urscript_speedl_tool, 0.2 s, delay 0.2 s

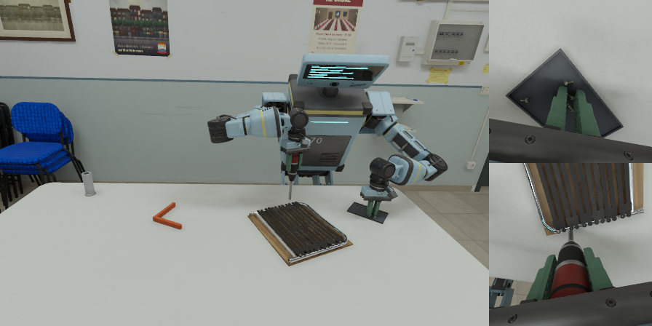R 212 458 1069, 0 100 1, -91 0 -41, 37. L 551 639 1016, -1 100 0, -100 -1 0, 12. Base. Camera 654, 1 38 92, 100 -2 0

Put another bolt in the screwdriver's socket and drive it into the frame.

speedl(in_tool([0.000, 0.000, 0.000, 0.00, 0.00, 0.00]), a=5) # right
rq_move(193) # right
speedl(in_tool([0.000, -0.059, -0.015, 0.00, 0.00, 0.00]), a=5) # left
rq_move(234) # left
set_base([0.000, 0.000, 0.00])
